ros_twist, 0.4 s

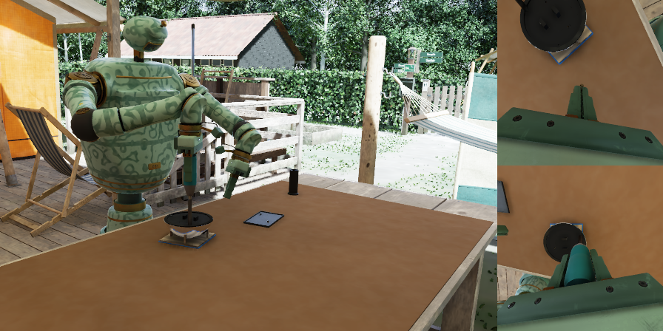R 531 -192 217, 0 0 -100, 51 -86 0, 37. L 492 26 109, -10 -37 -92, -80 58 -15, 2. Base. Camera 1463 -1126 522, -60 78 -20, 79 61 3

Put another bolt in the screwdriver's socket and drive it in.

right_twist: {linear: {x: 0.000, y: 0.000, z: 0.000}, angular: {x: 0.00, y: 0.00, z: 0.00}}
right_gripper: {position: 0.028}
left_twist: {linear: {x: -0.049, y: -0.073, z: -0.003}, angular: {x: -0.13, y: 0.40, z: 0.76}}
left_gripper: {position: 0.000}
cmd_vel: {linear: {x: 0.000, y: 0.000}, angular: {z: 0.000}}
